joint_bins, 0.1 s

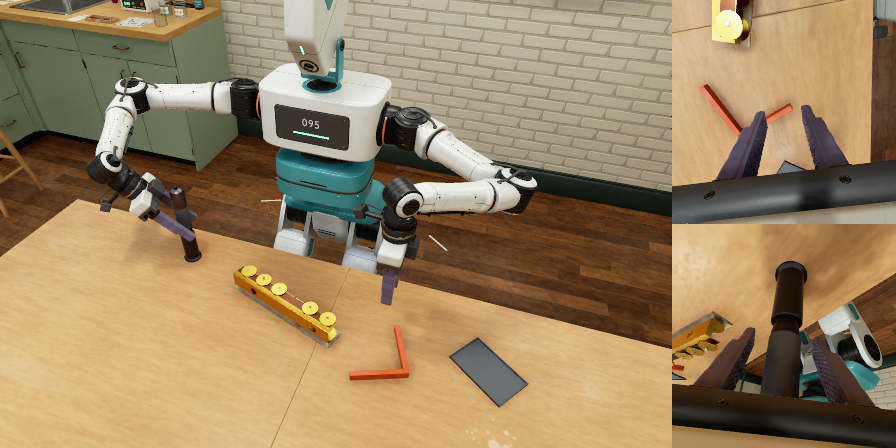R joints 97 71 -106 99 -51 85 82, 359 -271 113, -32 53 -79, -85 -52 0, 74. L joints 80 62 -69 111 -90 103 -41, 421 300 144, 0 0 -100, -100 0 0, 45. Torso joints 289. Base. Camera 1102 401 895, -73 -25 -64, -34 94 2

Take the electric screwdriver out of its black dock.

128 128 128 128 128 128 128 67 128 128 128 128 128 128 128 90 128 128 128 128
